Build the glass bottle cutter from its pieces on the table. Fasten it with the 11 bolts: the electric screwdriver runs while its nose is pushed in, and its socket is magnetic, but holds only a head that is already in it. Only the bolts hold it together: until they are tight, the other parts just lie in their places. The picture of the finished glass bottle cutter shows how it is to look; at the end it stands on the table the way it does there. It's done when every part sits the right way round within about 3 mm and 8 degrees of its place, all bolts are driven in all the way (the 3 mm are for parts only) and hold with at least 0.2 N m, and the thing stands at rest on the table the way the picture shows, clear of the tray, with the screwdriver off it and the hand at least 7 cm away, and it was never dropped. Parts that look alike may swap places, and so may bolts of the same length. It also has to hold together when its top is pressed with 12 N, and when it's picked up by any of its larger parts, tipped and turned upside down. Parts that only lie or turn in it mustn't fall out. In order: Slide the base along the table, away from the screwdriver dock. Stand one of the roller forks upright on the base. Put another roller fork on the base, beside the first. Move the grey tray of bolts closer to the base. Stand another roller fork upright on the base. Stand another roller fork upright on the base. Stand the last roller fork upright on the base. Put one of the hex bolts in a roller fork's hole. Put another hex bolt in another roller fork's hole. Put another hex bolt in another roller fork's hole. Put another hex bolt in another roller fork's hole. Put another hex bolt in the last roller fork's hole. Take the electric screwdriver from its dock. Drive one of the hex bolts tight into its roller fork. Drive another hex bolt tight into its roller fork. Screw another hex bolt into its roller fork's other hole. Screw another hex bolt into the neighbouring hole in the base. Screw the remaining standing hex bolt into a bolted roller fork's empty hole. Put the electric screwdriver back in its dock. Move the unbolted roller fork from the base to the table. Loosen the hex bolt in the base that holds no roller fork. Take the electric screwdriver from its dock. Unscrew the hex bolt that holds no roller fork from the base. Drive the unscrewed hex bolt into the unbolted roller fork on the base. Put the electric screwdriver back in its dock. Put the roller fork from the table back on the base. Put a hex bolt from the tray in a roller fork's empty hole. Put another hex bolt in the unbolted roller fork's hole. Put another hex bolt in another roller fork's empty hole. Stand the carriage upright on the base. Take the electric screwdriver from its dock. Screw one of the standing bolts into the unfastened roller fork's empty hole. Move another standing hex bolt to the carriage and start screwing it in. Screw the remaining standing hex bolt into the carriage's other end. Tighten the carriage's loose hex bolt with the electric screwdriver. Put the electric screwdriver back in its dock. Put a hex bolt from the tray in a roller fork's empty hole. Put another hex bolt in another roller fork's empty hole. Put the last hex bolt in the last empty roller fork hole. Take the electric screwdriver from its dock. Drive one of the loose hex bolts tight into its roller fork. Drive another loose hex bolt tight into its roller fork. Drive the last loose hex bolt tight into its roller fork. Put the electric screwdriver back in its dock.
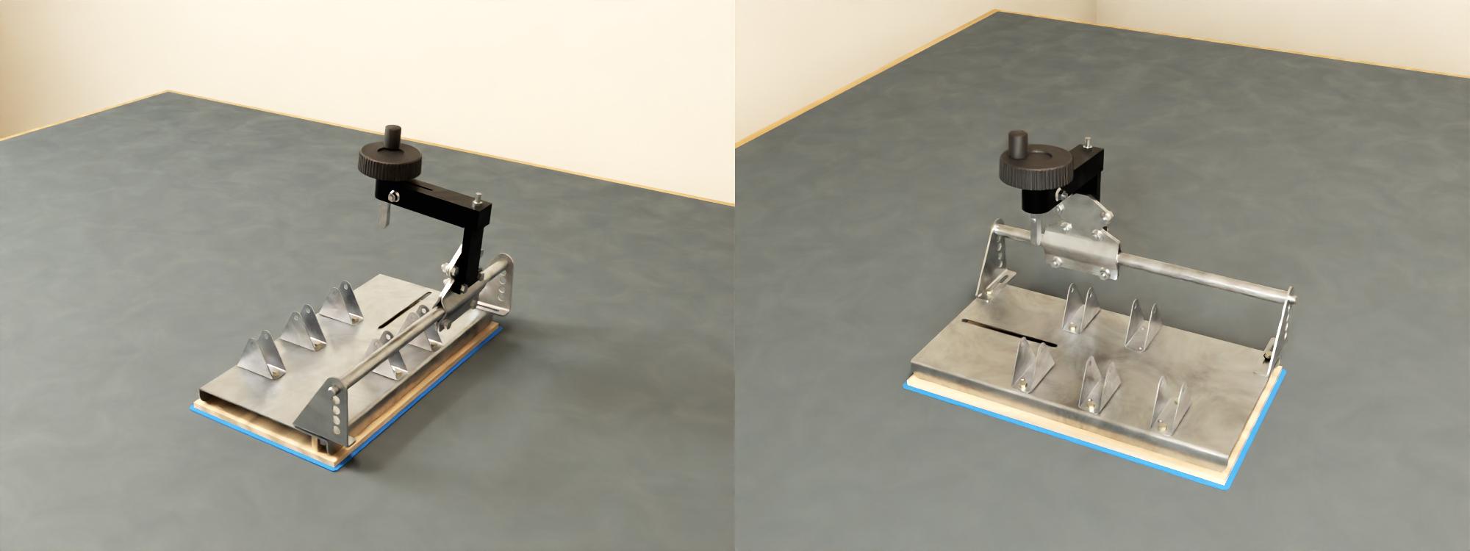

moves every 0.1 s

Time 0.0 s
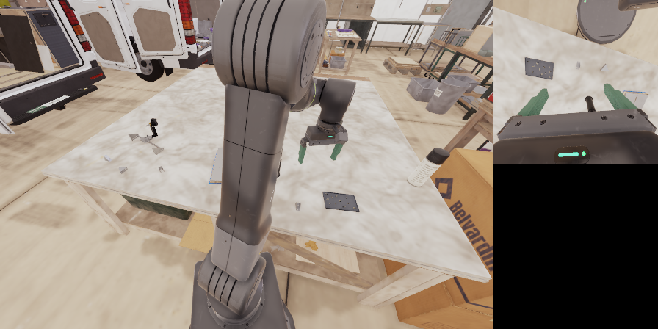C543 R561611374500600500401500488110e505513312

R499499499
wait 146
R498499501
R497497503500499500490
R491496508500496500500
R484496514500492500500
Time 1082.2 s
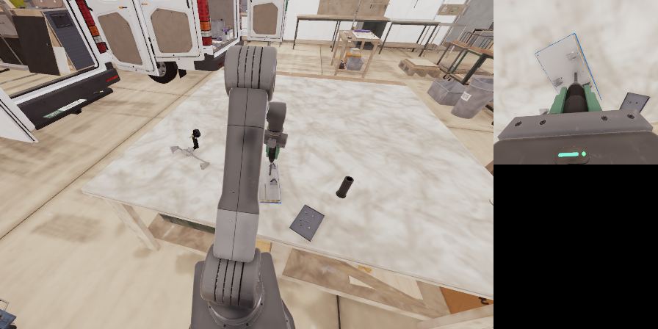C543 R530649421501600501593500462032e502534352

hold
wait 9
R499498499
R499497499
R499495499
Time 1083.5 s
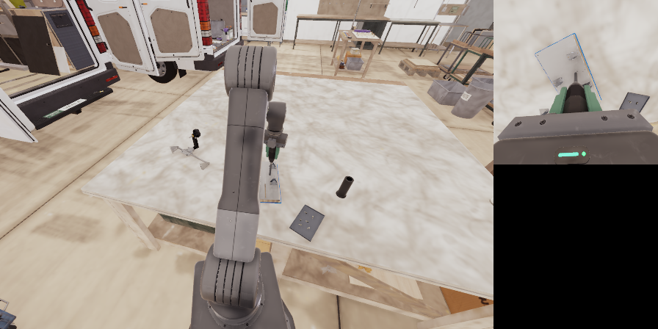C543 R529649420501600500593499462032e501534352

R499493499
R499492499
R500494499500502500500
R500496499500520500500
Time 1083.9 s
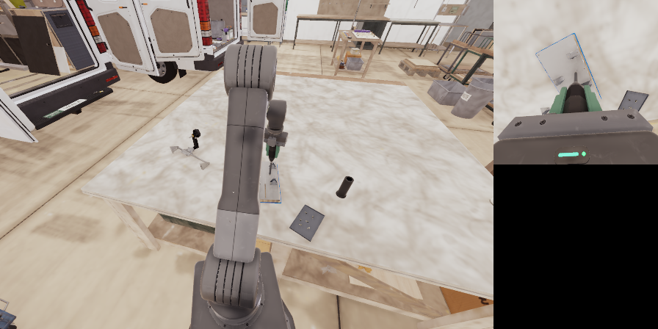C543 R529647420501600500591499458032e501533351

R499496499501542500500
R499497499501554500500
R499498498500556500500
R500499498500556500500
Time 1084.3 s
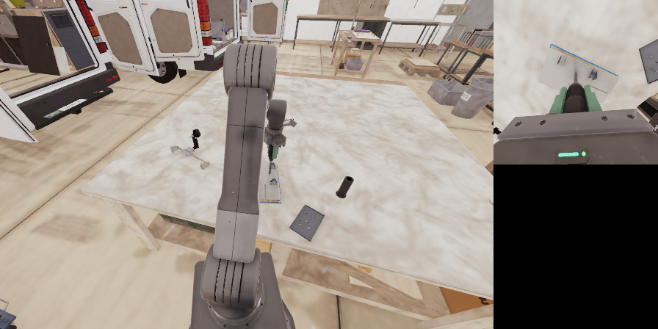C543 R529646420501600500536500407032e501532351

R500498498500556500500
R500498498500556500500
R499498498500556500500
R499499499500556500500
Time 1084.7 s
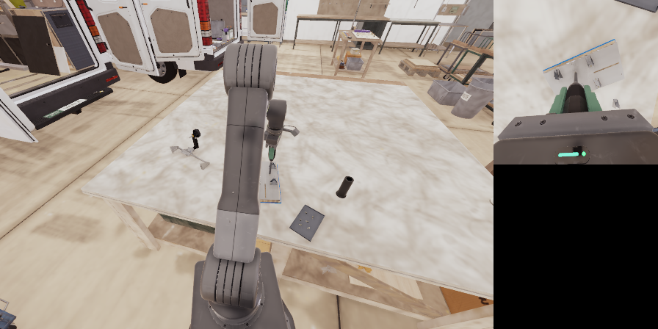C543 R529646420501600500455501411032e501532350

R499498499500556500500
R500498498500556500500
R500498497500556500500
R499498497500556500500
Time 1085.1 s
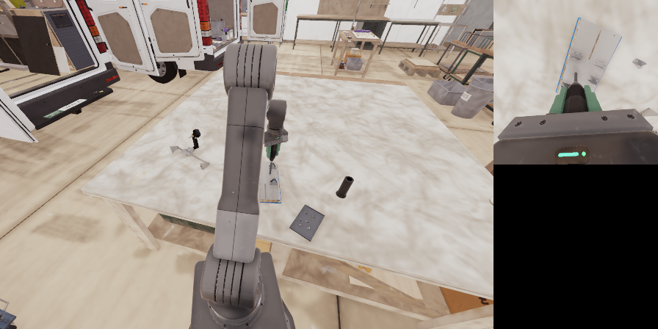C543 R530646419501600500404501472032e501532350

R499498498500556500500
R499498499500556500500
R499499499500557500500
R499499499500557500500
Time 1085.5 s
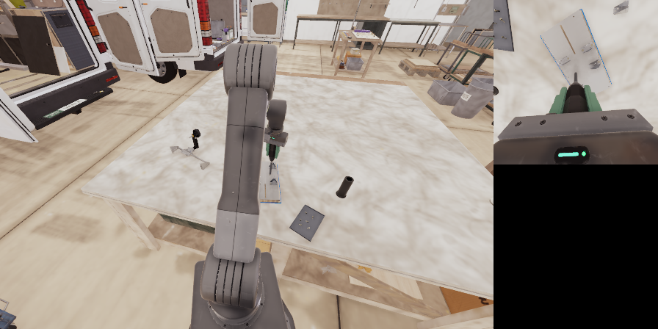C543 R529646419501600499415501553032e501532350

R499499499500556500500
R500498499500556500500
R500498499500556500500
R500498499501556500500
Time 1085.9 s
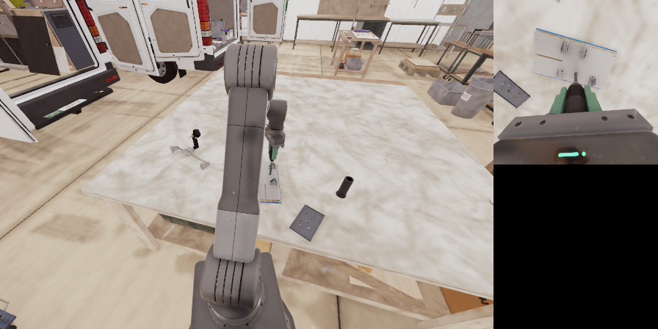C543 R529646419500600499481501598032e502533351

R500499499501556499500
R499498498500556500500
R499498498500556500500
R500498498500557500500
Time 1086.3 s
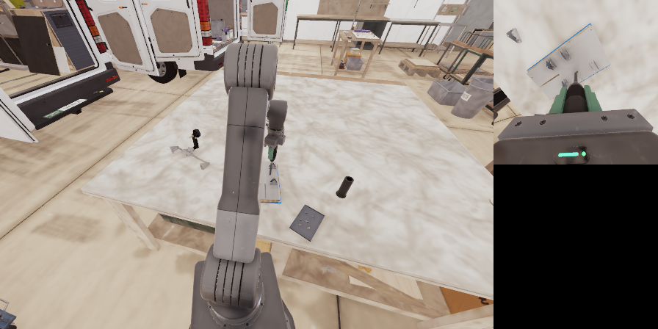C543 R529646419500600500551500586032e502532350

R499498498500557500500
R499498498500556500500
R499498498500553499500
R500498499500535499500
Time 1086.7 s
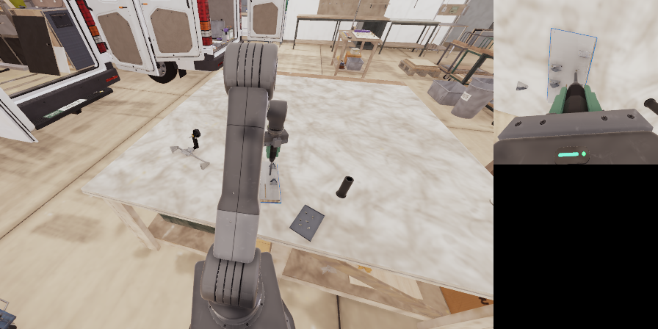C543 R529646419500600500599500515032e501532350

R499498499500514500500
hold
hold
R500498499
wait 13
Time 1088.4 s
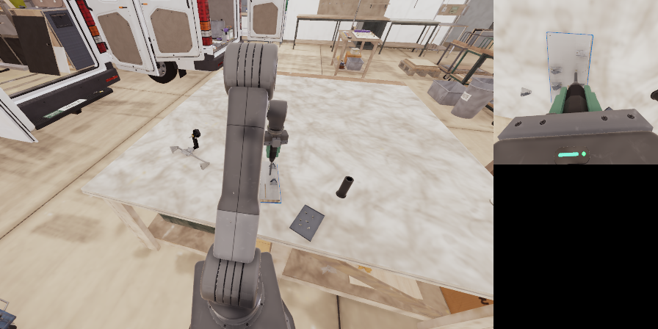C543 R529646419500600500600500509032e501532350

R500499502
R500500506
R500501506500501500500
R500502502
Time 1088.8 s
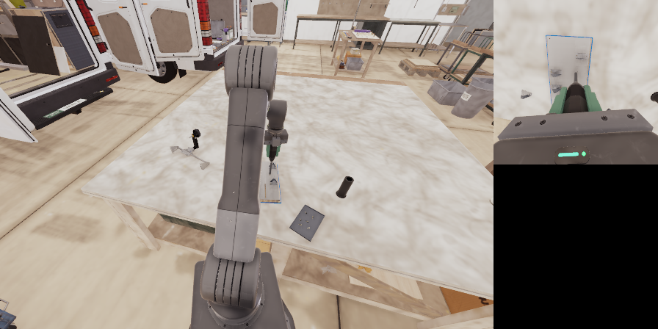C543 R529647421500600500600500508032e502533351

R500501499501496500500
R500500498501490500500
R500499499500484500500
R500499500500479500500
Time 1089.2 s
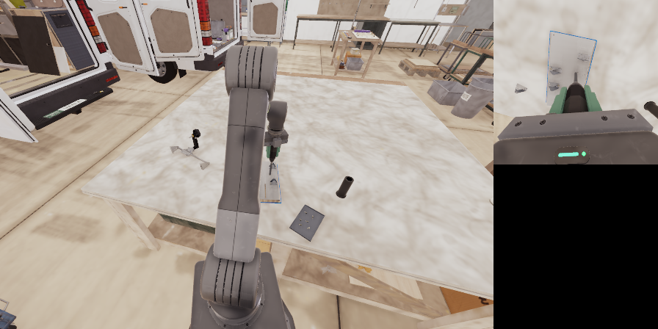C543 R530648421500600500597500526032e502533352

R499499500500476500500
R498499499500475500500
R499499498500475500500
R500499498500475500500
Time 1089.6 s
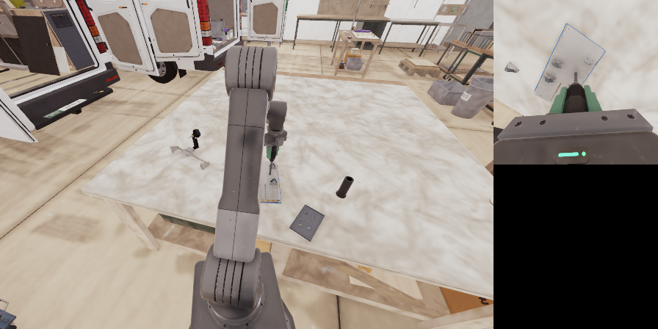C543 R529648421500600500581500559032e502534352

R500499498500474500500
R500498499500474500500
R500498499501474500500
R499499500501474500500
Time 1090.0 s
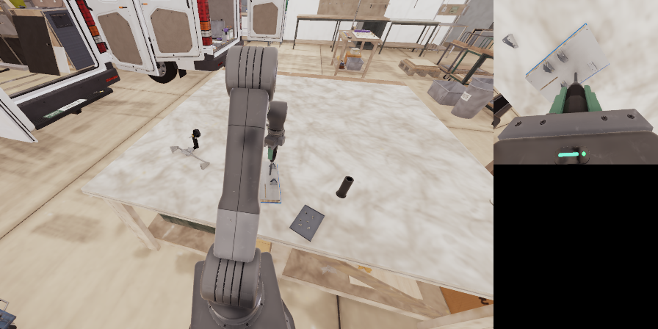C543 R530648420499600500552501585032e502534352

R499499500500475500500
R498499500500475500500
R498499499501474500500
R498498497501474500500
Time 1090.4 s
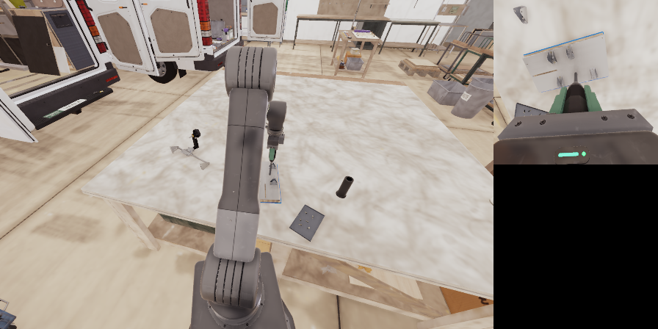C543 R529648421500600499517501599032e502534352

R499498498501474501500
R500498498500474501500
R500499499500475501500
R500499499500474500500
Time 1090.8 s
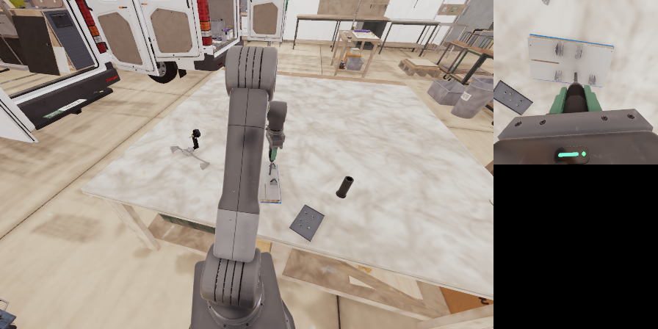C543 R529648420499600499483501599032e502534352

R499499499500466500500
R499499499500455500500
R500499498500448501500
R500500498501446501500
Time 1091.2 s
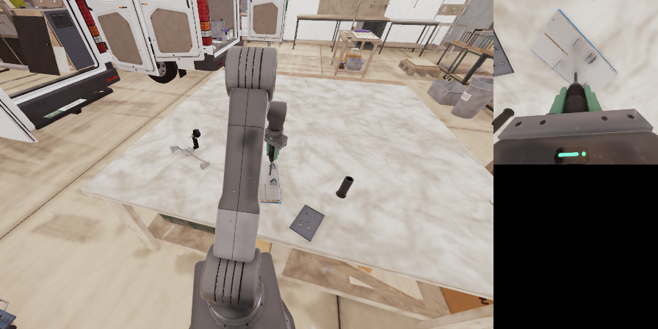C543 R529649420500600499429501571032e502534352

R500499498501446501500
R499499498500446500500
R499498499500446500500
R500498499500446500500
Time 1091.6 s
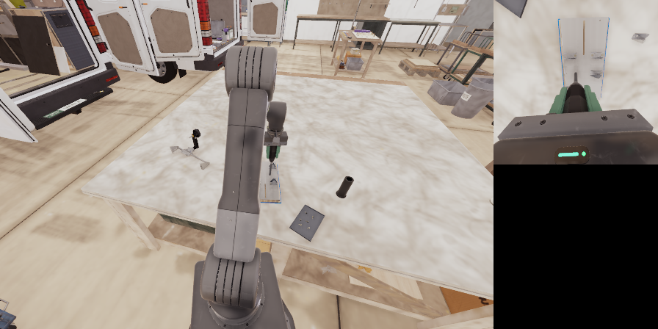C543 R530649420500600499401500489032e502534352

R500499499500446501500
R500499499500446501500
R499499499500446500500
R499498499500446500500
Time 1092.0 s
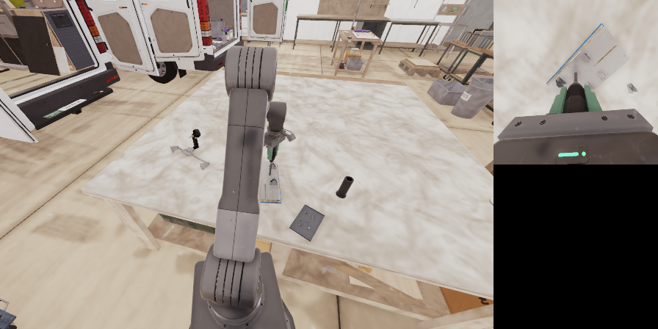C543 R530649420501600499439500421032e502534352

R499499499500446500500
R499499500500446501500
R500499500500445501500
R500499499500445501500
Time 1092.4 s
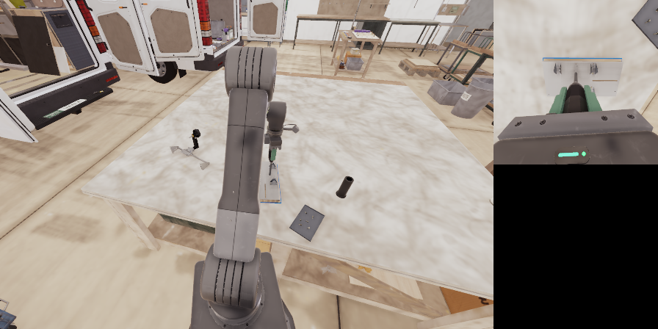C543 R530649421501600499515499401032e502534352

R499499499500446500500
R499499499500446500500
R499499499500446500500
R500499499500447501500
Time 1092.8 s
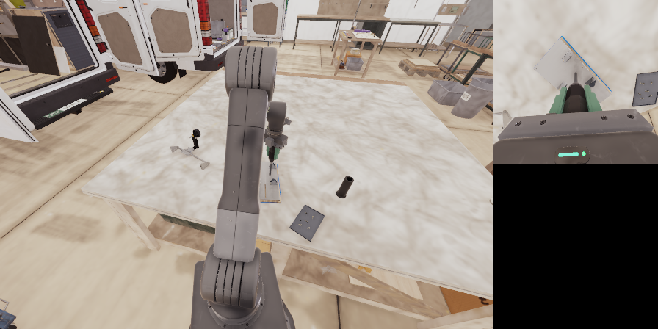C543 R530649421501600500581499441032e502534352

R500499499500462501500
R500499499500483500500
hold
hold
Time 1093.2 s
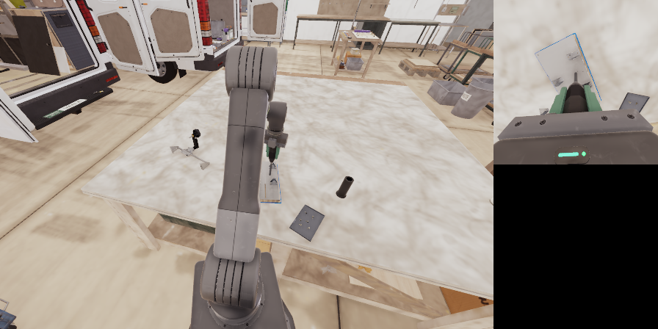C543 R530649421500600500593500463032e502534352

hold
hold
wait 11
R499498499
R499497499
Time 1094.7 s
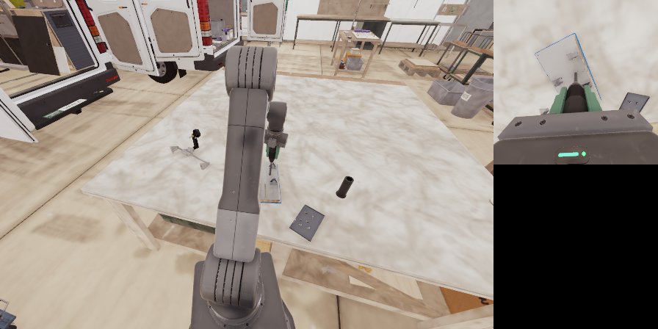C543 R530649421500600500593500463032e502534352

R499495500
R500494500
R500493499
R500494498
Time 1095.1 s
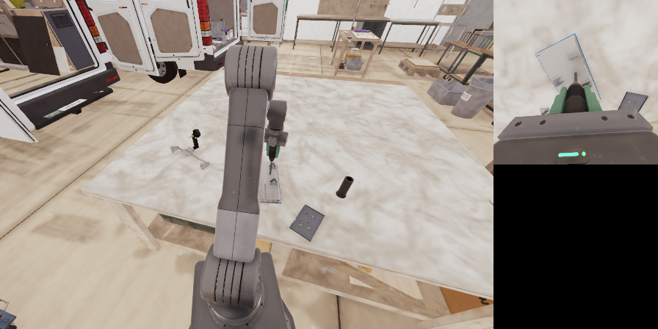C543 R530647421500600500593500463032e502533352

R500495498500516500500
R500496499500539500500
R499497498500552500500
R499498497500555499500
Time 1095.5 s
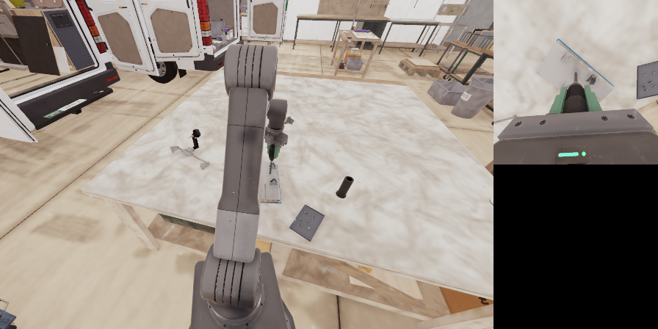C543 R530646420500600500558500418032e502533351

R499498497500556499500
R499498498500556500500
R499498498500556500500
R500498498499556500500
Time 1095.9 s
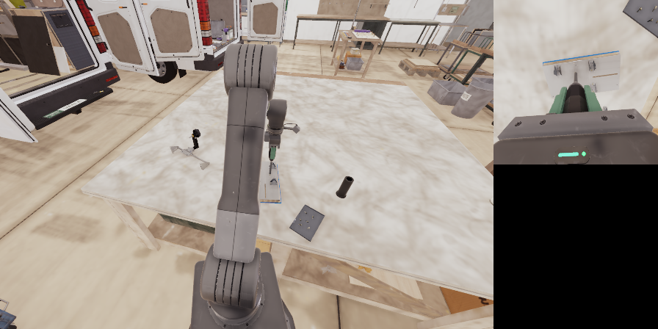C543 R530646420501600499479500402032e501533351

R499498498499556500500
R499499498500557500500
R499499498500557499500
R499498498500556500500
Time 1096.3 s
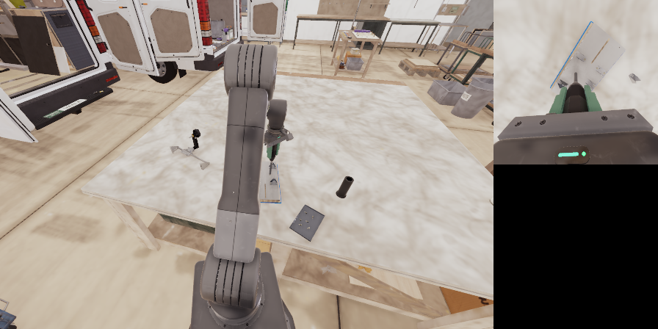C543 R530646419500600499419500441032e502533351

R499498499500556500500
R499498499500556500500
R499498499500556500500
R500498499500556500500
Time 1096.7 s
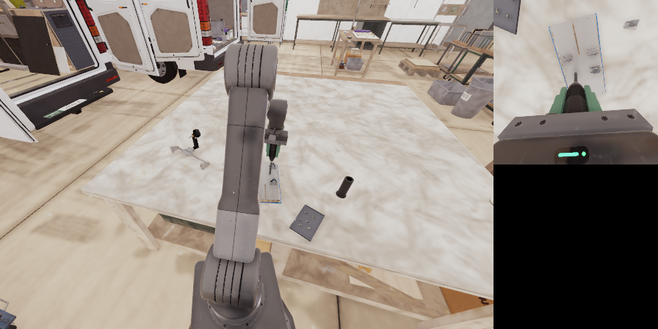C543 R529646419499600499402500520032e502533350

R500498498500557500500
R499499498499557500500
R499499499499556500500
R500499499500556499500
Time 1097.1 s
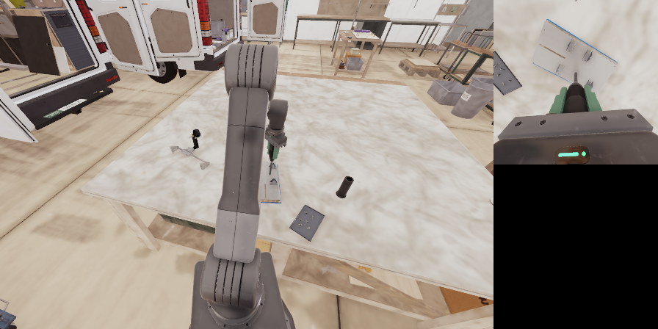C543 R529646419499600499458500591032e502533351

R500498499500556499500
R499497499500556500500
R499497499500556500500
R500498499500557499500
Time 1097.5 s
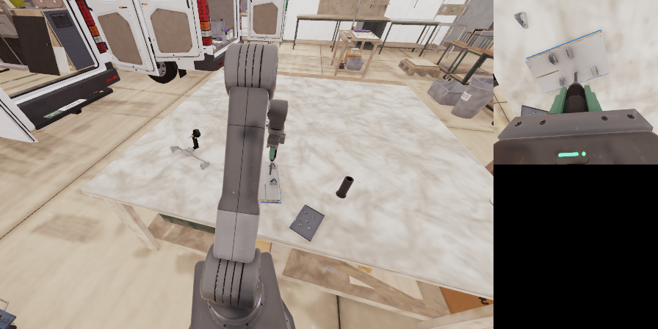C543 R529646419499600500538500592032e502532350

R500498499500557499500
R500498499500556500500
R500498499500556500500
R500499498500555499500
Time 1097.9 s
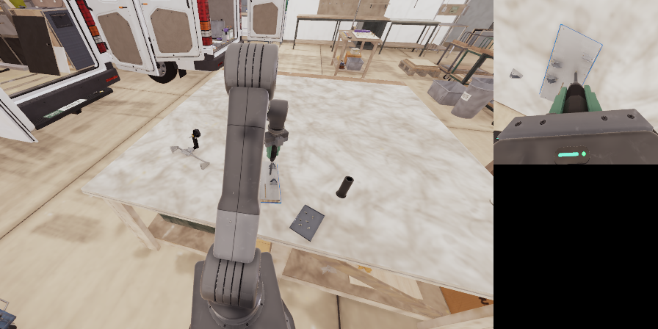C543 R530646419499600500590500543032e502532350

R499499498500540499500
R499498499500518500500
hold
hold
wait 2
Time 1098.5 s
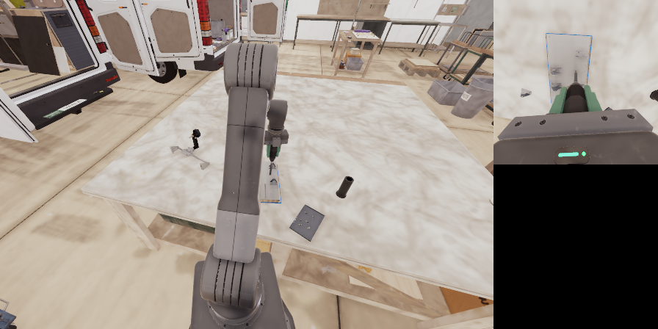C543 R530646419500600500600500509032e502532350

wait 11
R499499500
R499500502
R500501504
R500501503
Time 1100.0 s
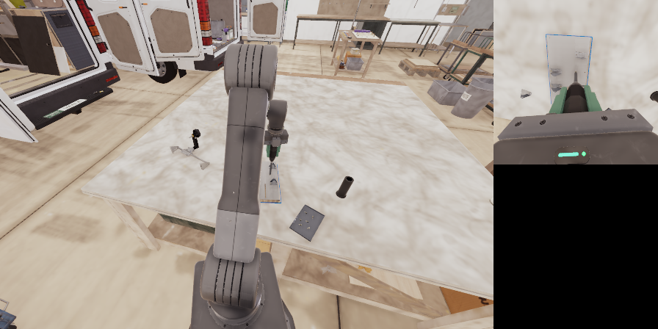C543 R530647420500600500600500509032e502533351

R500501501500499500500
R499501500500494500500
R499500499500487500500
R499499499500481500500
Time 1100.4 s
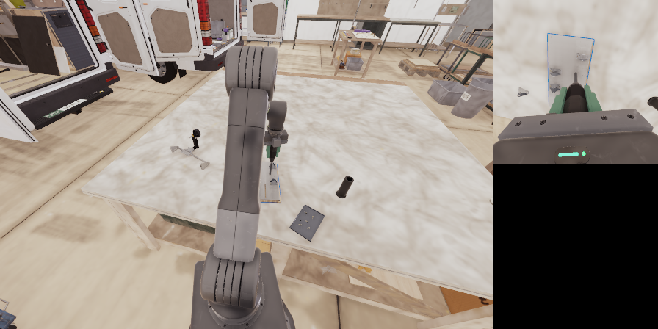C543 R530648421500600500598500518032e502534352

R500499500501478500500
R499499500501476500500
R499498498500475500500
R499498498500474500500
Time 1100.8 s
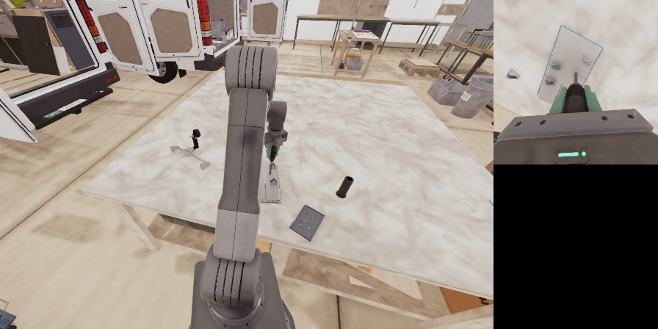C543 R529648421500600500589500546032e502534352

R500498498500474500500
R501498498500474500500
R501498499500474500500
R500498500500475500500
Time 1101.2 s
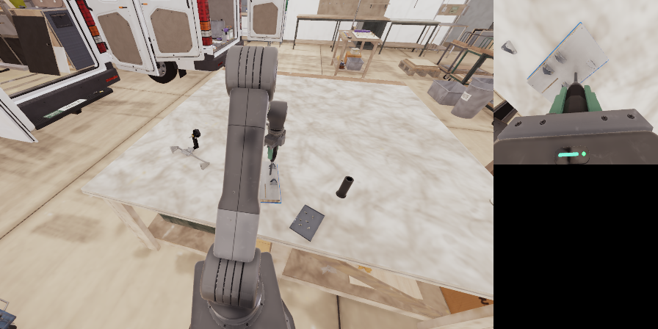C543 R530648421500600500560500580032e502534352

R499498500500475500500
R498499499500474500500
R498499499500474500500
R498499498500474500500
